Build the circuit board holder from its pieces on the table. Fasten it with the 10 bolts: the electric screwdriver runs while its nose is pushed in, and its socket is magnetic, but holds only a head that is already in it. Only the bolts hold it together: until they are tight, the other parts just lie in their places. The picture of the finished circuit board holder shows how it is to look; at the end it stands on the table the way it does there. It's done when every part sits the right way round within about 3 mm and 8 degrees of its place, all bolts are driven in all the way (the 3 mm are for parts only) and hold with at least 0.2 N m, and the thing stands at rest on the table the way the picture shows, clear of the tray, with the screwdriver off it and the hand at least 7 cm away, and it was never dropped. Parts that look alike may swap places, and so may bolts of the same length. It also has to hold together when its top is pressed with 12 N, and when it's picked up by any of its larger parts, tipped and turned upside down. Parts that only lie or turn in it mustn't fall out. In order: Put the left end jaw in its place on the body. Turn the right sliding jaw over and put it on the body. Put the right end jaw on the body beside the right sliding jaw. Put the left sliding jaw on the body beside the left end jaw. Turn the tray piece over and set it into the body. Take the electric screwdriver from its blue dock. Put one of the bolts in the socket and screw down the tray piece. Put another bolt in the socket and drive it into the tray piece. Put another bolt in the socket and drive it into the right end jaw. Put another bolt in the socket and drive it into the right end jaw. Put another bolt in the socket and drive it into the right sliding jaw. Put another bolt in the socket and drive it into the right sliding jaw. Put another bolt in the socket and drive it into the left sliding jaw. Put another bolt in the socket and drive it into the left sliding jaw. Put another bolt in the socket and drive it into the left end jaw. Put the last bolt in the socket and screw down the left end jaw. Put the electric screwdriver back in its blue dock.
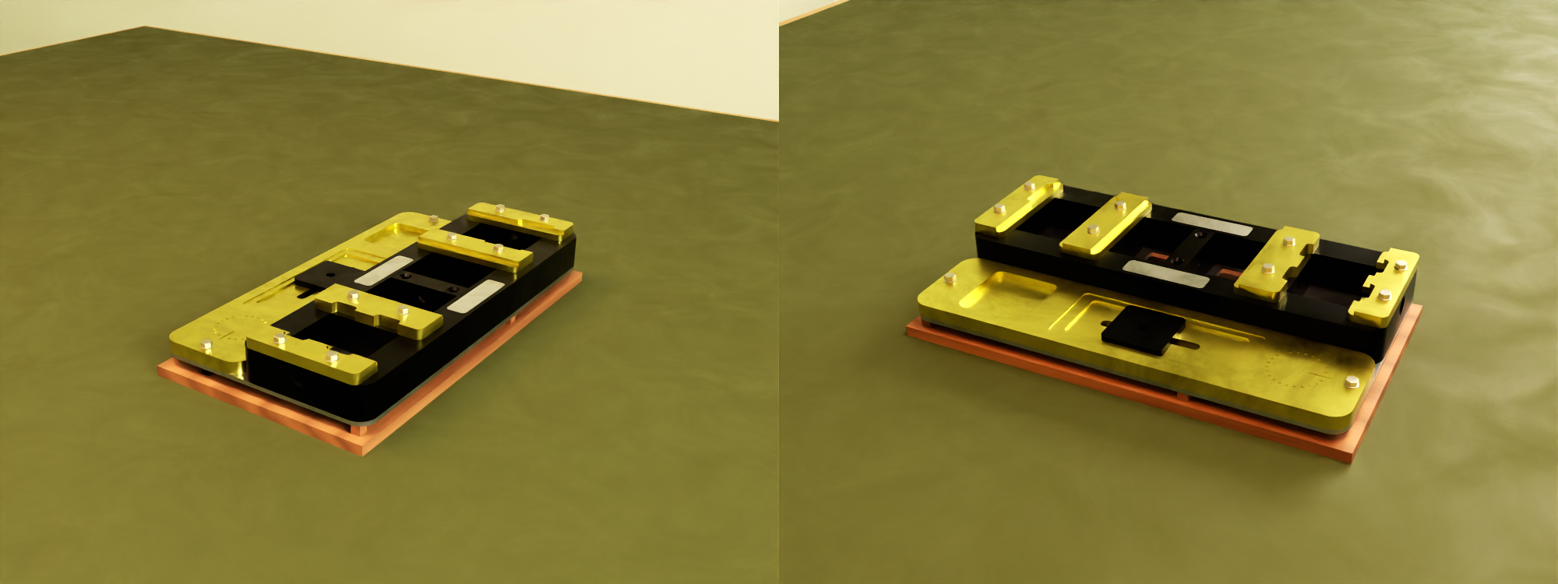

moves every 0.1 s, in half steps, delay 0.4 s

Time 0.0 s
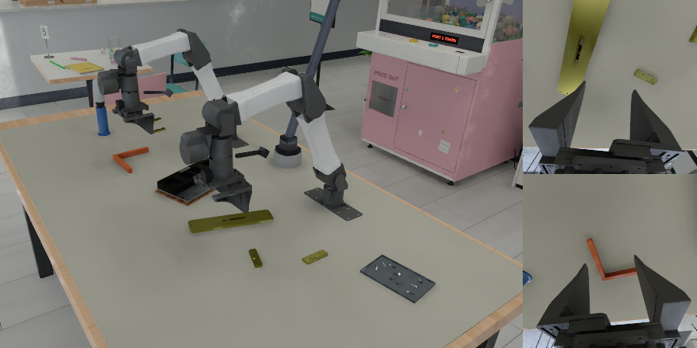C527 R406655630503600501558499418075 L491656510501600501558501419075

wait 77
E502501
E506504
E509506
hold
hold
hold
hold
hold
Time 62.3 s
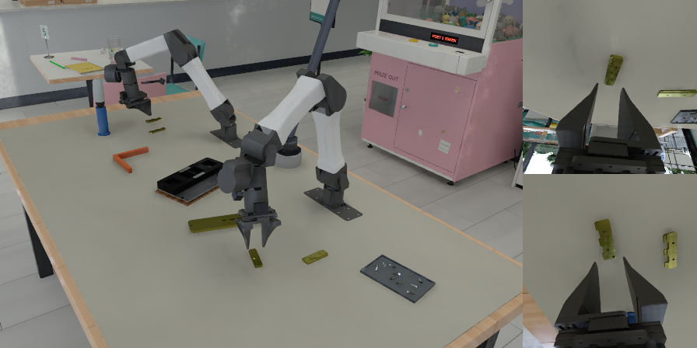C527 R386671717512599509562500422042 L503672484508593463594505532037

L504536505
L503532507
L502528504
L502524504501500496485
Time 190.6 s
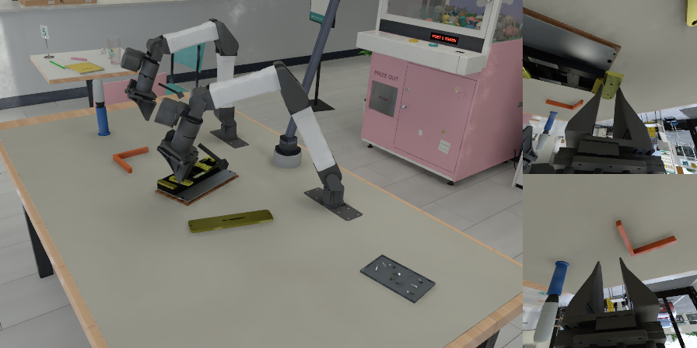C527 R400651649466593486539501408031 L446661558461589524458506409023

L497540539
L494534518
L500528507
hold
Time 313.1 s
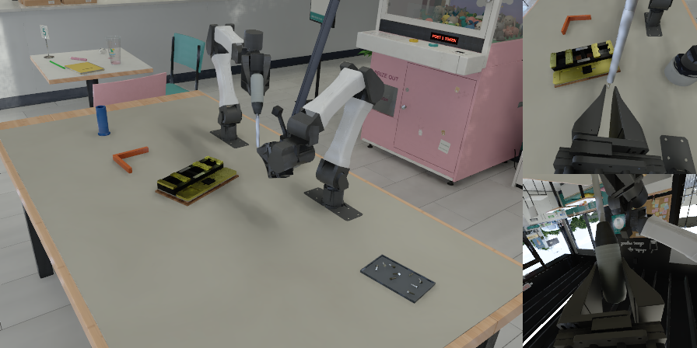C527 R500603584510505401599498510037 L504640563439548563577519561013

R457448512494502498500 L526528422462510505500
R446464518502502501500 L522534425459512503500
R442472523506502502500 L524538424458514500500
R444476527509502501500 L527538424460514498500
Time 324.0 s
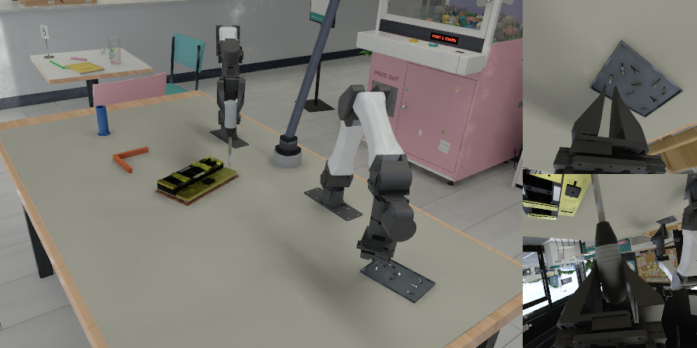C527 R480630598507551414600500508037 L577673476498600497595501468013

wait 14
R502444477474500499500 L505510496501496498500
R505450472478500499500 L503526502503488500500
R508456471480500498500 L504534505503484500500
R508458471481498499500 L505536506503486500500
R508458471 L505530506
R506460470481498499500 L504528505
R504460471 L502524504
R504458471481500499500 L502522504504498501500
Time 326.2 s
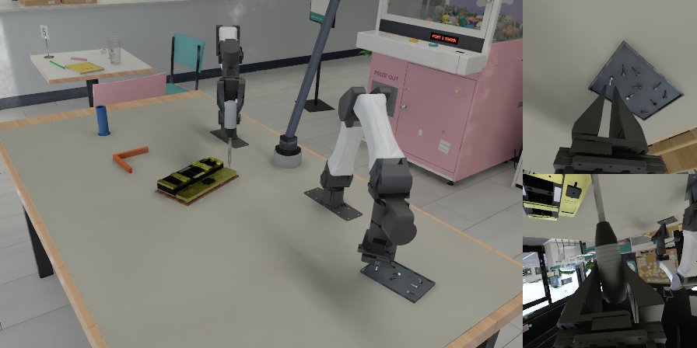C527 R480630598507552415600500508037 L577676476498600497597501474013

R505456472
L501520506
R505454472480498498500 L501520506504498501497
R505456472
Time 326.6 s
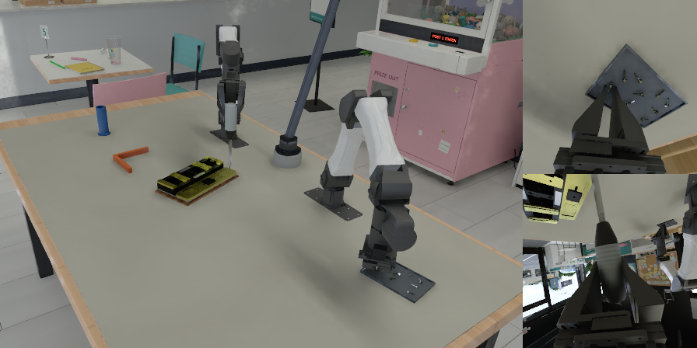C527 R480632597507553416600500509037 L578679476498600497597501476013

R505456472481498499500 L501520506504498501497
R505458472 L501520506504498501497
hold
R504460473 L500520507504498501497
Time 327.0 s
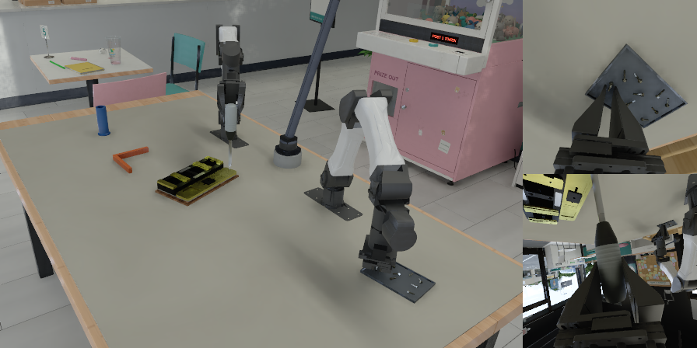C527 R480632597507553416600500509037 L578679476498600497597501476010

R506462475484500498500
R504462473
R503462475
R503458475
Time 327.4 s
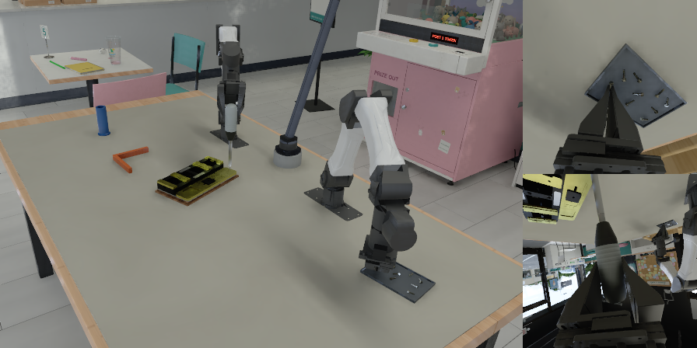C527 R481632597507553416600500509037 L578679476498600497597501476002

L501520506504498501506
hold
hold
hold
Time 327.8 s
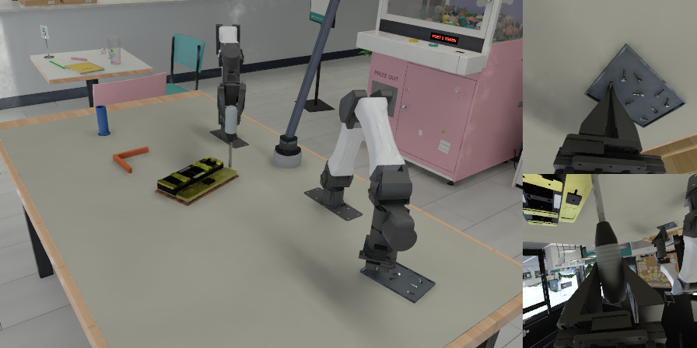C527 R481633596507555417600500509037 L578679476498600497597501476001

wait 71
L501516506
R504456473 L500490500500500500500
R504454471480500498500 L496462495497500500500
R503454468 L481442499497498505500
R502454472 L461432507496494509500
R500474493481502496500 L430444526500490517500
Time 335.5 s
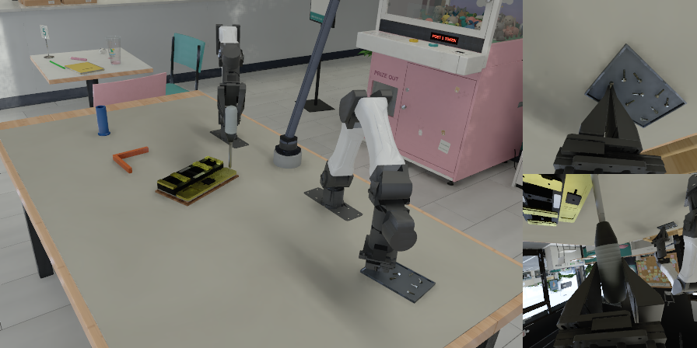C527 R481634596507555417600500509037 L578678476498600498597501476002

R498498516486504495500 L407462544508488523500
R498532533501502496500 L397476559514488525500
R499566543521502498500 L397482572519486526500
R498596558540502499500 L402482575521484525500
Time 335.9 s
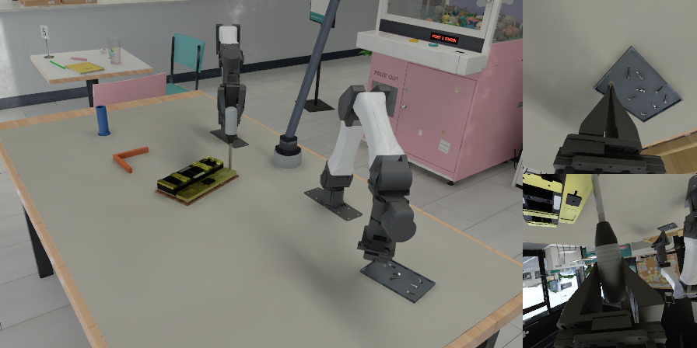C527 R480634596507555416600500508037 L571670479492600500598507479002

R497620574553502501500 L408480577523482523500
R498624579556502501500 L412476580524484522500
R495622580 L413472581527484521500
R495622580 L417470586529482521500
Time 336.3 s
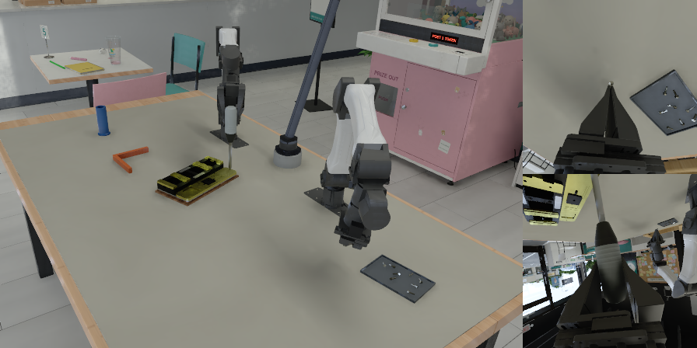C527 R480635598507551414600499507037 L553667490476597508596525489002

R497622581 L422470589533482519500
L428468591534482517500
L432466592536484515500
R497622581 L439464589535484513500
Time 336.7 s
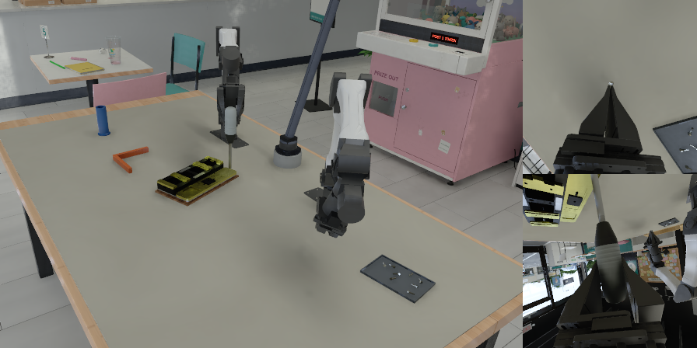C527 R480636598506551414600499507037 L537663504462590520592538505002

L443460587537484509500
R495622580 L448456583539484508500
R495622580 L453456580539484508500
L460460577540484506500
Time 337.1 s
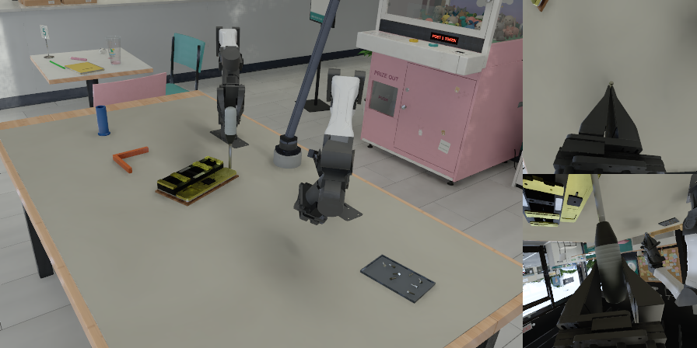C527 R480636599506551414600499507037 L525658520451580534587544523002

R497624581 L465464573541486505500
L471466568540488502500
R494624581 L475464563542488500500
L482466553536490498500
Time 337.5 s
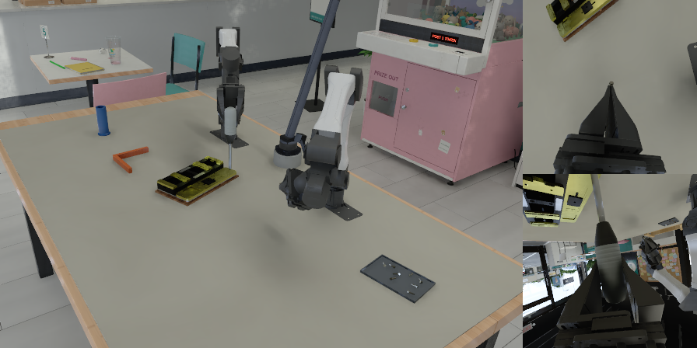C527 R480636599506551414600499507037 L516651534443568547582540541002

R495624580 L486472544530490499500
R497624581 L491478533523492499500
L494484525518494498500
R495624580 L497488518
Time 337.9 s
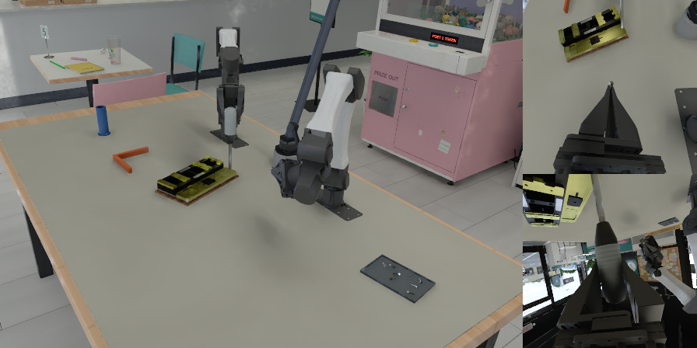C527 R480637599506551414600499507037 L511645545440555557578528555002

L499492512507498500500
hold
L499496504
R494624581
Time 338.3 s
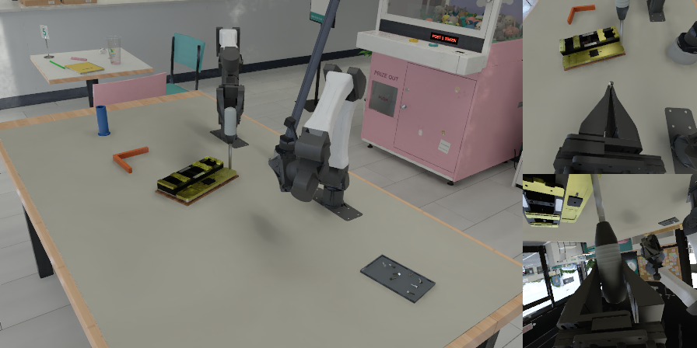C527 R480637599506551414600499507037 L510642549438550561577522561002

hold
hold
hold
hold
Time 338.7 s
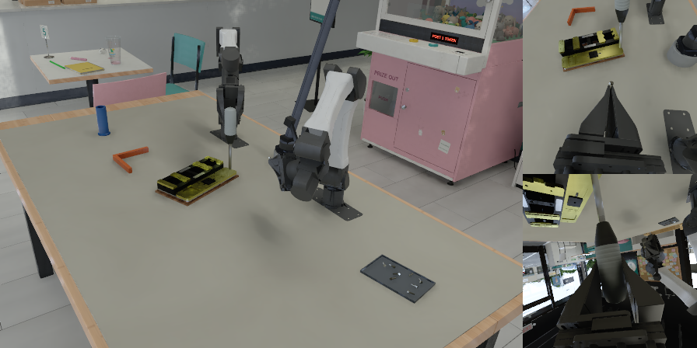C527 R480637599506551414600499507037 L510642549438549561576521561002

hold
hold
R495624583
hold
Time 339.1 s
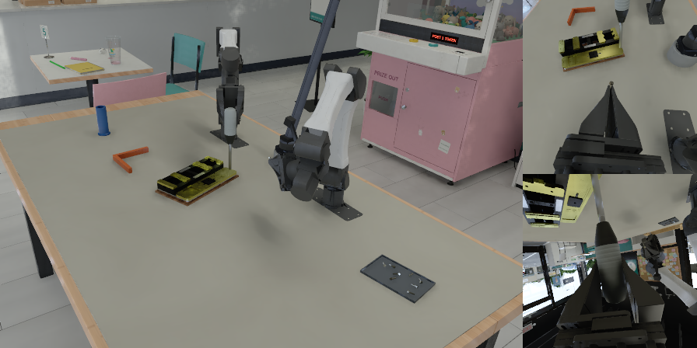C527 R480637599506551414600499507037 L510642549438549561576521561002

R495624583
hold
hold
hold
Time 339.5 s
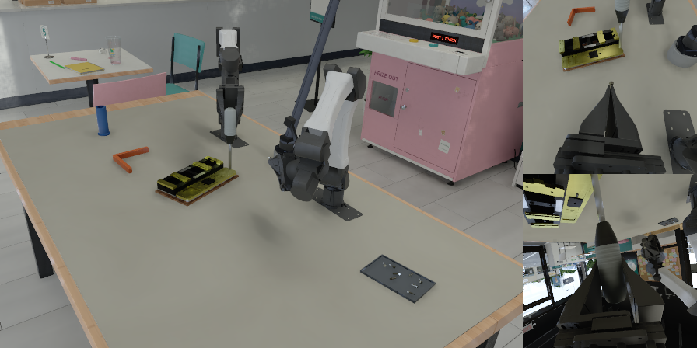C527 R480637599506551414600499507037 L510642549438549561576521561002

hold
hold
hold
hold
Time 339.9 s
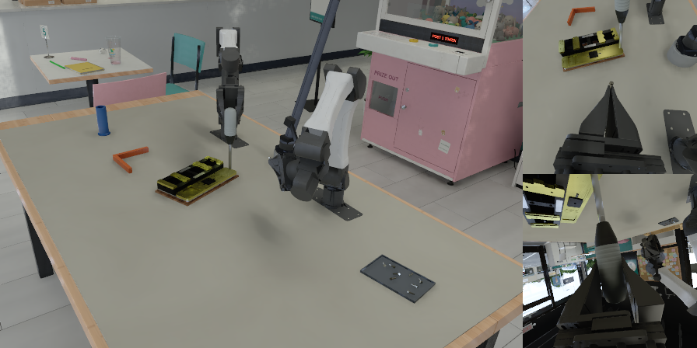C527 R480637599506551414600499507037 L510642549438549561576521561002

hold
hold
hold
hold
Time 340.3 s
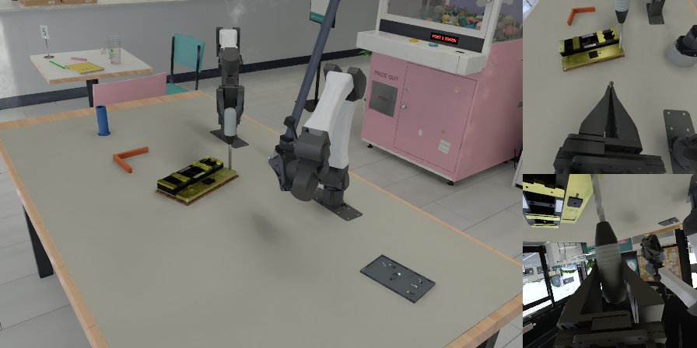C527 R480637599506551414600499507037 L510642549438549561576521561002

hold
hold
hold
hold
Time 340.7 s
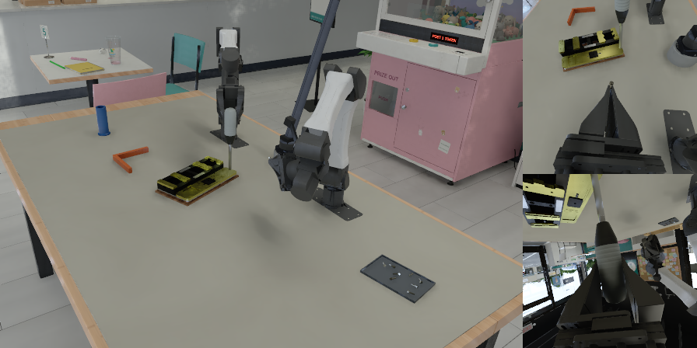C527 R480637599507551414600499507037 L510642549438549561576521561002

hold
hold
hold
hold
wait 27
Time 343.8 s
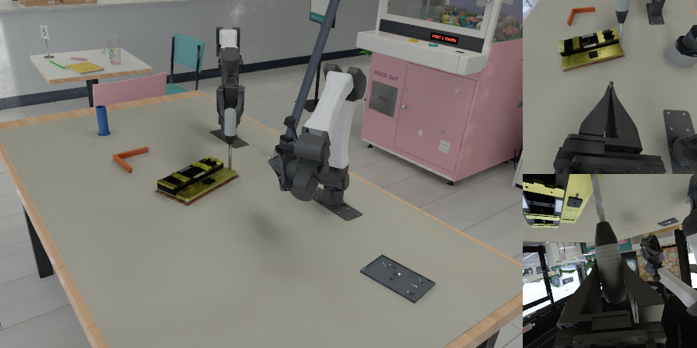C527 R480637599507551414600499507037 L510642549438549561576521561002

hold
hold
hold
hold
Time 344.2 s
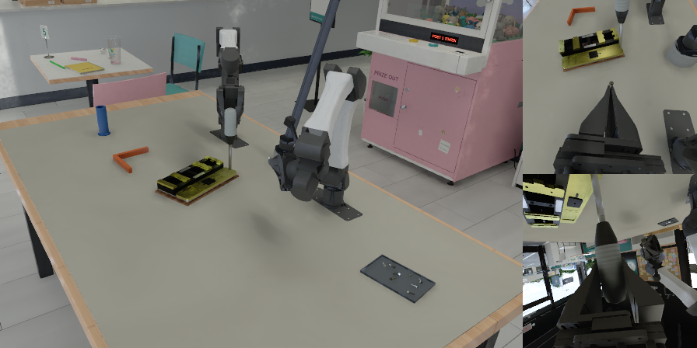C527 R480637599507550414600499507037 L510642549438549561576521561002

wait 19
R494616577553502501500
R496594561543502501500
R496570544532500500500
R496546527520500499500
R499520512508500499500
R503492500498500499500
R505464486487500498500
R503436475477500498500
R502418467470500498500
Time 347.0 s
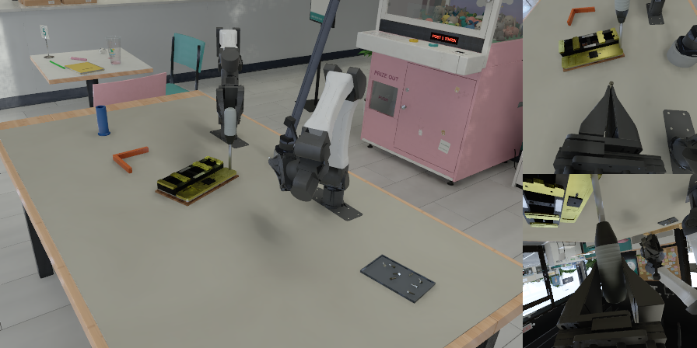C527 R480636599507549413600498507037 L510642549438549561576521561002

R500414468474500499500
R502408470477500498500
R502390472476500500500
R508372469468500500500
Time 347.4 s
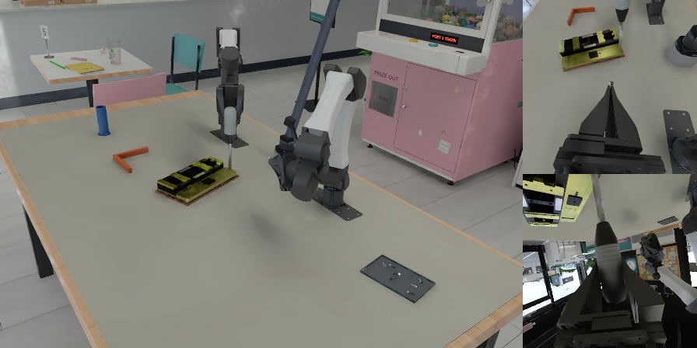C527 R480635599507548413600498507037 L510642549438549561576521561002

R521356449456500500500
R540356437446498501500 L497496508
R552370437442498498500 L491498513500500500500
R556380442440500494500 L483498524
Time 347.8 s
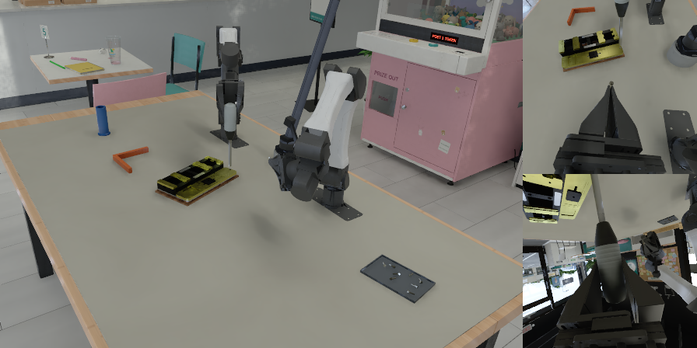C527 R480628598507548413600499507037 L510642549438549561576521561002

R559374448438500490500 L475494539499500502500
R556370459437500485500 L472490546502502504500
R552378471444500482500 L474488543
R544392480449500481500 L478492534503502502500
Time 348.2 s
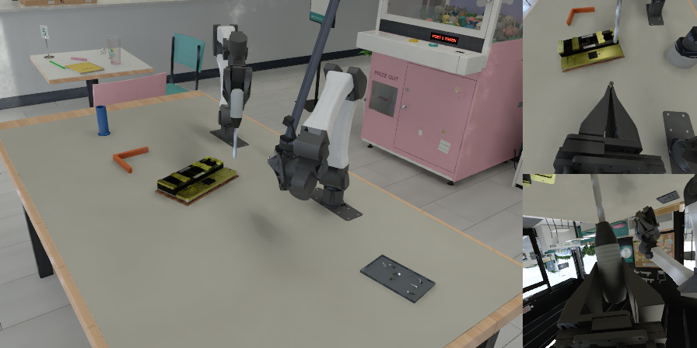C527 R488616590507531405600502508037 L509642551438550561577521560002

R534406487457500484500 L484496530
R522416493465500487500 L486498527
L489498526503500502500
R505430496474500489500 L491496520
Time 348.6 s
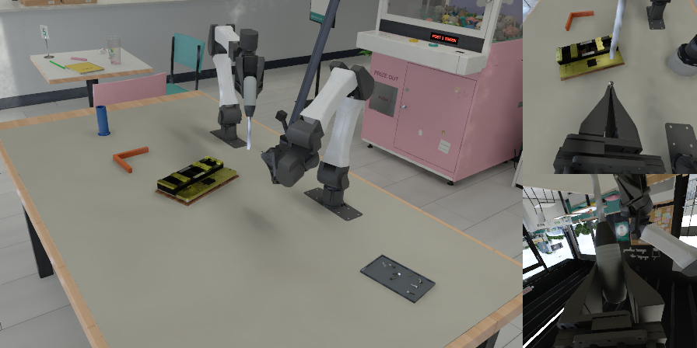C527 R497605585509509401600499509037 L504640558439549562577522559002

L495498514
R502430497
hold
hold
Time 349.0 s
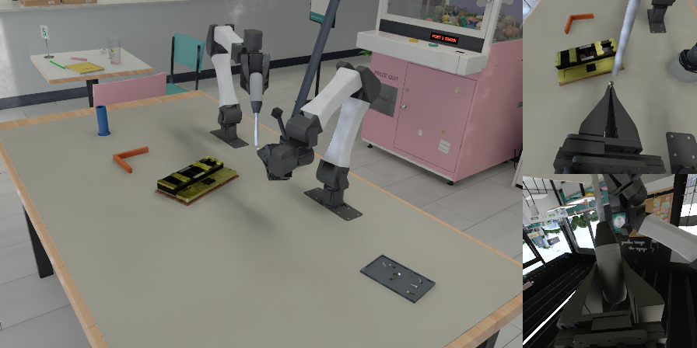C527 R499603584509505401600498509037 L502640563439548563578521559002

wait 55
L501498506
L499498509504502501500
L498496513
L499494512
L500492510504500501500
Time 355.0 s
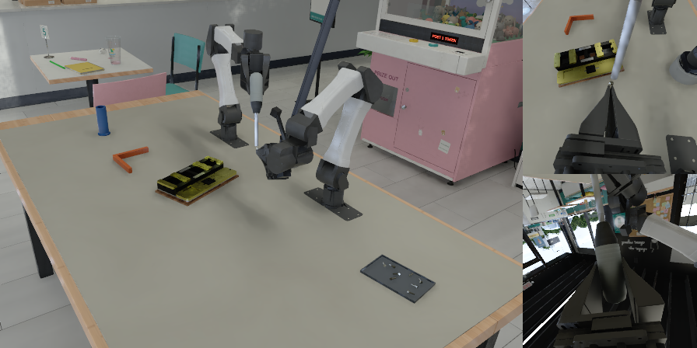C527 R500603584510505401600498509037 L501640563439548563578521559002

L498490506
R501432496 L498484506
R501436496479500492500 L498480506504502505500
R502444497481500492500 L498474506506502509500
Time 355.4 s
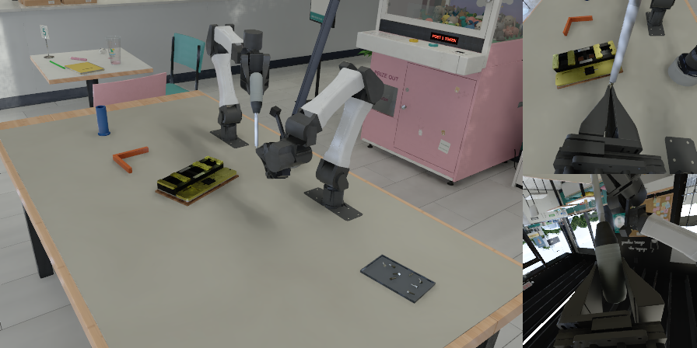C527 R500603584510505401600498509037 L501640565439547564578520559002

R502456497485500494500 L497470508507502510500
R501464498486500495500 L497468508509502511500
R501464498489500495500
hold
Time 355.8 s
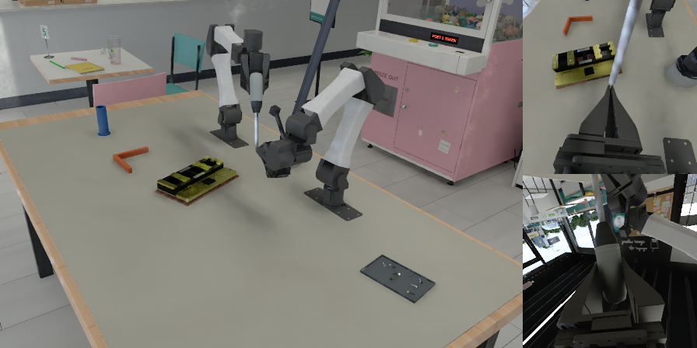C527 R500603584510504401600499510037 L501639565440547564578519559002

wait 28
R501476498491500496500 L496464509511502513500
R501510498502500501500 L495448511516504516500
R501546498514500505500 L494432515521504522500
R502580501526498509500 L495414521528506527500
R502604504535498513500 L495402524531506532500
R502608504 L495402521530506534500
R502594501532500510500 L494408515526504533500
R504554498518500506500 L493428510520502527500
R503510495503500500500 L494450505512502518500
R503468495489500495500 L496470502506500509500
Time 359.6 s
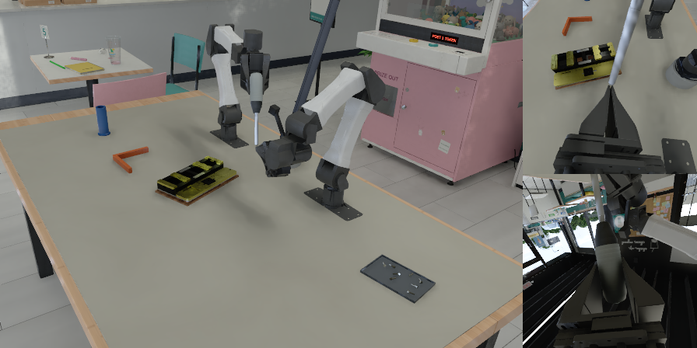C527 R500604584510505401600499510037 L501638566441547566579517559002

R505440496480500491500 L498482499502500504500
R506436499477500491500 L500484500
hold
R504436498
